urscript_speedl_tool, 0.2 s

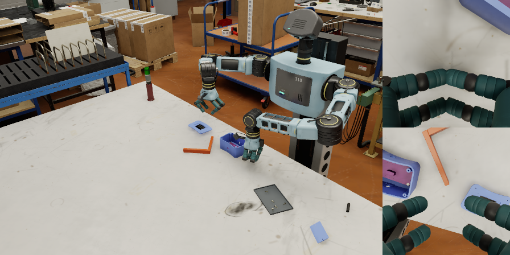R 45 764 1423, 0 100 -1, -85 1 53, 35, tips 19 -26 110, 19 26 110, -19 26 110, -19 -25 110. L 224 910 1215, 2 100 -1, 50 0 86, 0, tips 19 5 109, 19 -5 109, -19 -5 109, -19 5 109. Base. Camera 929, -3 51 86, 100 6 0

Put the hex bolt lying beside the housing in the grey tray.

speedl(in_tool([0.000, 0.000, 0.000, 0.00, 0.00, 0.00]), a=5) # right
rq_move(174) # right
set_thumb([0.000, 0.000, 0.000]) # right
set_index([0.000, 0.000, 0.000]) # right
set_middle([0.000, 0.000, 0.000]) # right
set_ring([0.000, 0.000, 0.000]) # right
speedl(in_tool([-0.069, -0.099, -0.041, 0.00, 0.00, -0.02]), a=5) # left
rq_move(255) # left
set_thumb([0.000, 0.000, 0.000]) # left
set_index([0.000, 0.000, 0.000]) # left
set_middle([0.000, 0.000, 0.000]) # left
set_ring([0.000, 0.000, 0.000]) # left
set_base([0.000, 0.000, 0.00])
